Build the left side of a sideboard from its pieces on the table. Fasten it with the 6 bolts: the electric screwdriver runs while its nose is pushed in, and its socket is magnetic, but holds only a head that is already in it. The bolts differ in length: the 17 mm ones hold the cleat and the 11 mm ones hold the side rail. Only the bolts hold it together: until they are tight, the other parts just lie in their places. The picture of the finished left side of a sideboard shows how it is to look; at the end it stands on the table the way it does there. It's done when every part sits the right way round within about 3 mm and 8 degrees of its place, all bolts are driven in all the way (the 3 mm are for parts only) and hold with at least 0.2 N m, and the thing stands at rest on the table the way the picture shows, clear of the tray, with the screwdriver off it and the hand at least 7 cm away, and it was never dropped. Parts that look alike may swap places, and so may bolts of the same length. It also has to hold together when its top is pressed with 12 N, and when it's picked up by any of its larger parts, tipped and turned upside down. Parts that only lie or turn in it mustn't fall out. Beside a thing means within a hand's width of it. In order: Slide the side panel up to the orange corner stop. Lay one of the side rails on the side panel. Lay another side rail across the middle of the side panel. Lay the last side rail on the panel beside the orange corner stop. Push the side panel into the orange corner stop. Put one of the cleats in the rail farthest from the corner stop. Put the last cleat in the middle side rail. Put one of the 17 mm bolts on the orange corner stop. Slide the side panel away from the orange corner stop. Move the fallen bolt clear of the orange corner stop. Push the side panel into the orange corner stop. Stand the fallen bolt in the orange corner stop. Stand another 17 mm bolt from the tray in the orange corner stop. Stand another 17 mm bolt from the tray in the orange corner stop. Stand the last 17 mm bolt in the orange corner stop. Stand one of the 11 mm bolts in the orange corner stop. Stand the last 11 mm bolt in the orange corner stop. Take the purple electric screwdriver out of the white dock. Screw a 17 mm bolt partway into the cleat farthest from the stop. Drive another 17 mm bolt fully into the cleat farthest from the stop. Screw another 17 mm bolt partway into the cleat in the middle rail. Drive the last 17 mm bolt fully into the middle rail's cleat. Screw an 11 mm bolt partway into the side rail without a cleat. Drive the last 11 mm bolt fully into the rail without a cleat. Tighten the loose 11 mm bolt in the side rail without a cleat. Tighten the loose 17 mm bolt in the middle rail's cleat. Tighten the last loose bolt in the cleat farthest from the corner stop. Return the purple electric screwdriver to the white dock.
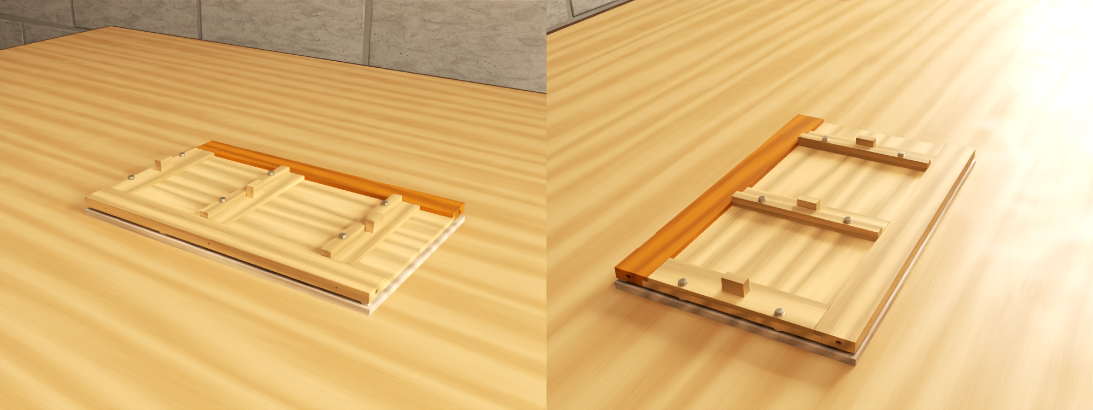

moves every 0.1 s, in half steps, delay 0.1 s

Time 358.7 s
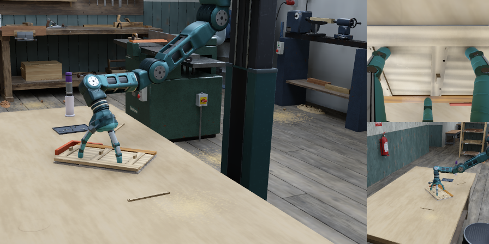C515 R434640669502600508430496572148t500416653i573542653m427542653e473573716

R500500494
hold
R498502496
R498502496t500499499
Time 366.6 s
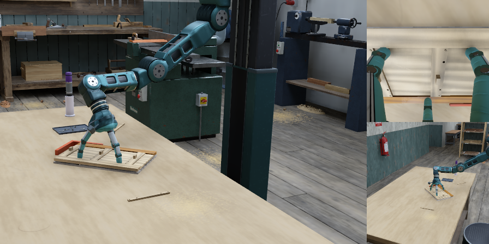C515 R434640668502600508431496572148t500415652i573542653m427542653e473572715

Rt500499500
R498502496t500500501i499500500
Rt500501501
Rm500500499
Rt500501500
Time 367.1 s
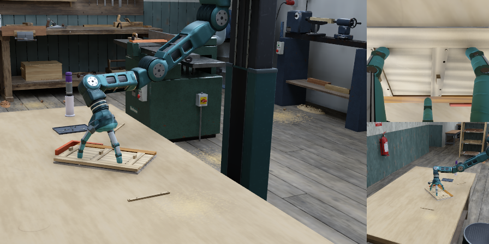C515 R434640668502600508430496572148t500415653i573542652m428542653e472571715

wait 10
Rt500501500
hold
Ri501500500
hold
Rt500499500
hold
hold
hold
hold
hold
Rt500498499i502501499
hold
hold
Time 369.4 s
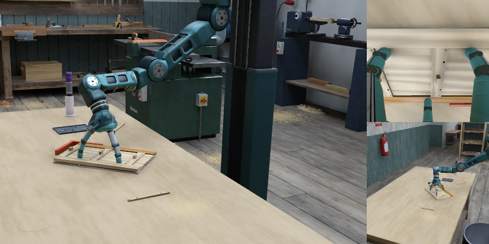C515 R434640668502600508431496572148t500416653i573542653m427542652e472571715

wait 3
Rt500498499
hold
hold
Ri502501499
hold
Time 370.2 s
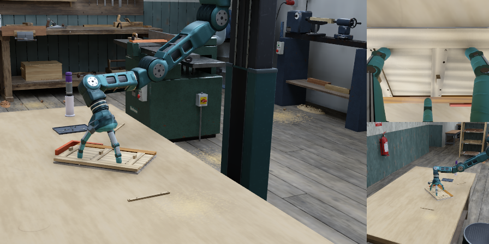C515 R434640668502600508431496572148t500416653i573542653m427542652e473571715

hold
hold
Rt500498500
Ri503501499
Rt500499500
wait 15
Rt500498499
hold
R500498500
R500492504
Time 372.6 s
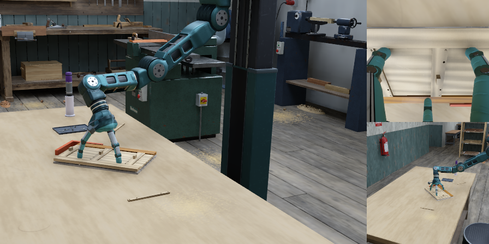C515 R434640668502600508431496572148t500416652i573542653m427542652e472571715

R500478506t500499500
R502464506i500500499
R502460504i499499500
R502466502t500501500
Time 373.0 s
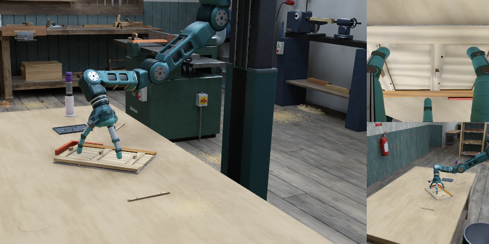C515 R434635669502600507431496572148t500415652i574543652m427542652e474574716

R500480500i499499501
hold
hold
hold
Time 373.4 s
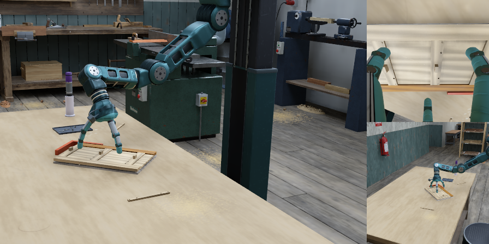C515 R434631669502600508431496572148t500416652i573542652m427542652e474574716

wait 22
R498498504t500504500i496498500m503498500
R493498514500504500500t500506502i493496503m508495503
R484498531500512500500t500513504i484491505m517490505
R473496551500520502500t500523504i471483505m530483505
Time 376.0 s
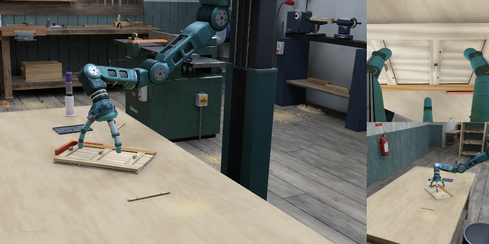C515 R433631670502600508432496573144t500419653i570540653m430540653e474574717

R465496572500526502500t500520503i473485503m527485503
R462498588500530502500t500521500i472484498m528484498
R463502596500534502500t500510498i487493497m513493497
R467508598500534502500t500519495i476486488m524486488
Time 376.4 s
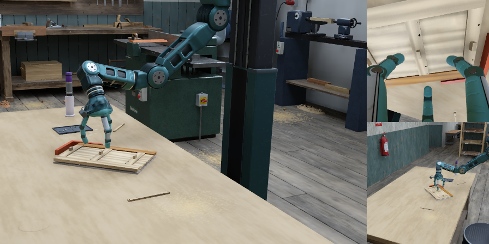C515 R427630684502600507446495584082t500443657i540523658m461523657e473580726

R473512599500534502500t500520493i485491491m515491491
R479514599500534502500t500525492i482489489m518489489
R485512603500536502500t500519493i491495495m509495494
R491506605500538502500t500517491i487492487m513492484
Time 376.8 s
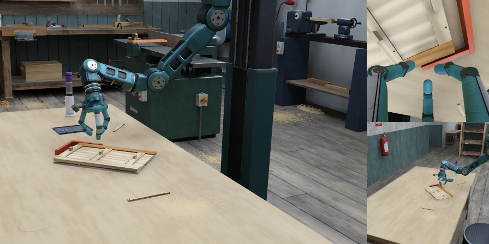C515 R421633705503600506468495595032t500468650i518510647m483510646e475587738

R497500606500538502500t500515484i488493478m512493478
R505496606500538502500t500511482i493496482m507496484
R513494605500538502500t500504488i499499492m501499494
R519494601500538502500t500502494i496498496m504497496
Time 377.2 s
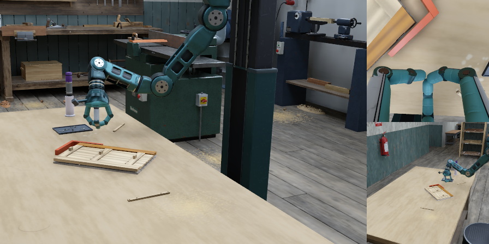C515 R420633727502600504496496600001t500489633i507504630m493504630e480593750

R525494597500538502500t500494507i507504508m493504508
R533496595500538502500t500489508i511506507m489507508
R538496590500538500500i511506506
R544494584500538500500
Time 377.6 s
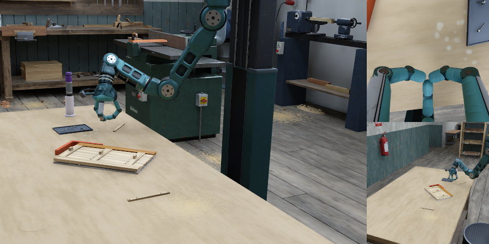C515 R425632748502600503523497597012t500485634i512507634m488507634e489599759

R548492580500538502500
R554494573500538502500
R553496565500536502500
R551496558498532502500
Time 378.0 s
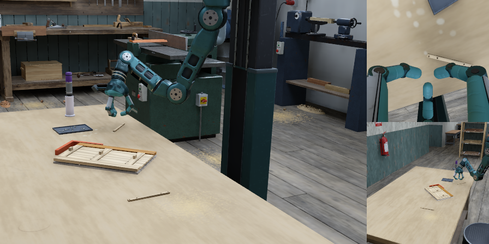C515 R435630765501600501549499587026t500478636i518511636m482510636e499603765

R542496544498526502500
R529498529500518500500
R515500515502510500500
R506500506
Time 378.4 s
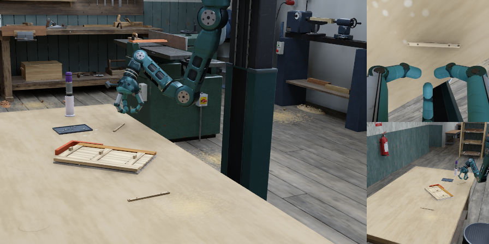C515 R444629774499600499565501576026t500478636i518511636m482511636e508606766

hold
R500500500500500498500
hold
R500500500500500500500
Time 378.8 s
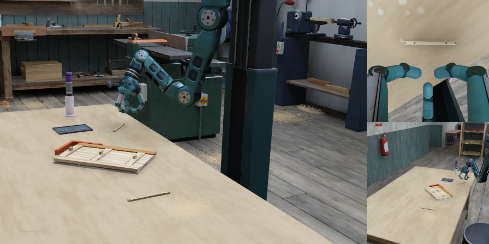C515 R445630775500600500567500575026t500478636i518511636m482511636e508606766

hold
hold
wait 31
R496500504504496502500
R491500510508492506500t500501500
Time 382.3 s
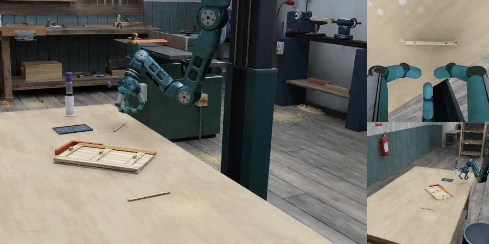C515 R445630775500600500567500575026t500478636i518511636m482511636e508606766

R483500519516484509500
R475500527525474513500
R468502534531468516500
R464502536533464516500
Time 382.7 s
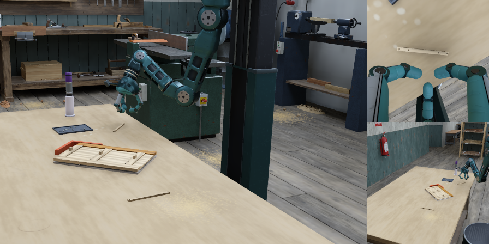C515 R440630780491599513555494583025t500479636i518511636m482511636e507606766

R462502536537460516500t500501499i498499499m502499499
R460500534539456518500t500503498i495497497m505497497
R455498530541452518500
R453496528545448516500t500499501i501500501m499500501
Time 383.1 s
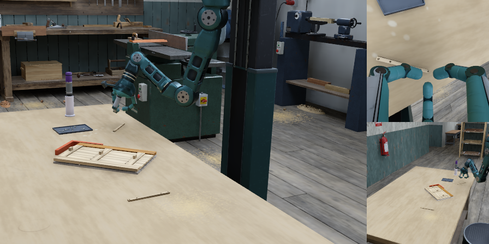C515 R431630788472590533531476592020t500481635i516509635m484509635e507606766

R451494522547444514500t500499502i502501502
R451494516547442512500
R452494508547440510500
R456494502544440508500
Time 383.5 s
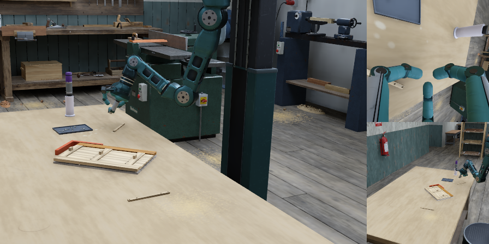C515 R420628793448573544498447585022t500480636i517510636m483510636e506606765

R460494494544440506500
R461494488544440504500
R465496482544438500500
R469496478544438498500
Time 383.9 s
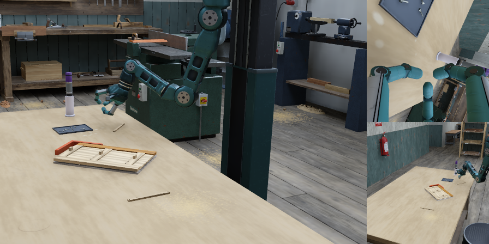C515 R411626791427557537468423556022t500480636i517510636m483510636e506606763

R473498473542438496500
R478502469542438494500
R486508467542438490500
R492512466541436488500
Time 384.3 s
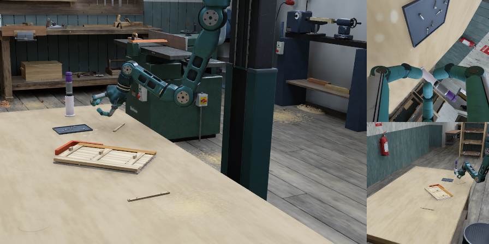C515 R405626785416551518450414511022t500480636i517510636m483510636e505606763

R496514468541438486500
R500518468539438484500
R509520470539438482500
R515520471539438478500
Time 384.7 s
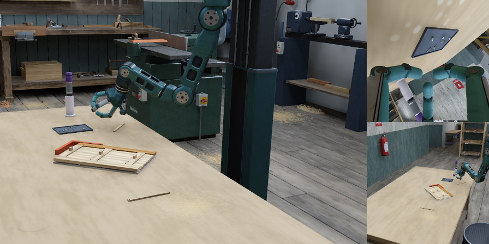C515 R405630777419558496447424462022t500480636i517510636m483510636e504605762

R521520477537440476500
R525520483537440474500
R531522486537440472500
R536520492537442472500
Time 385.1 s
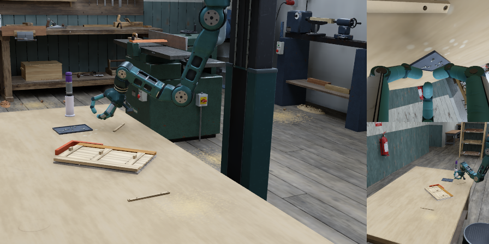C515 R410635773436574481462448424022t500480636i517510636m483510636e502605761

R538520498535444470500
R538518502531448470500
R538514506529452471500
R537510510529456471500
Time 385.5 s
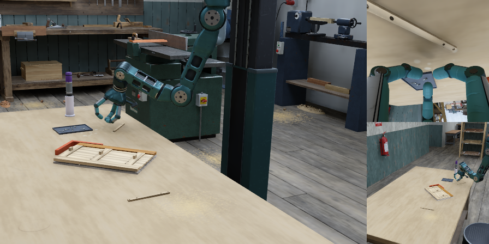C515 R419639772461590480489474404022t500480636i517510636m483510636e501604760

R535506514527460471500
R535504516523462473500
R533504516521466473500
R529506519521468475500
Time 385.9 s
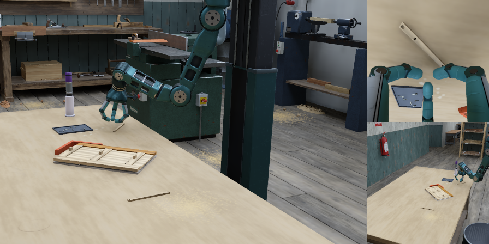C515 R427641776485598490514492401022t500480636i517510636m483510636e500604759

R523512515517474479500
R517522511511482485500
R510526505506490492500
R504524502t500501500
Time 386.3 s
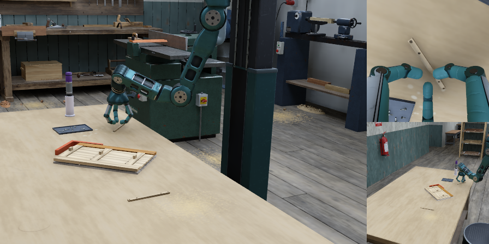C515 R432644779499600499530500404022t500480636i517510636m483510636e501604759

R500520500t500502499i499499499m501499499
R500516500t500504498i496498498m504498498
R500510500t500505497i494496496m507496496
Rt500505497i493496496m508496496
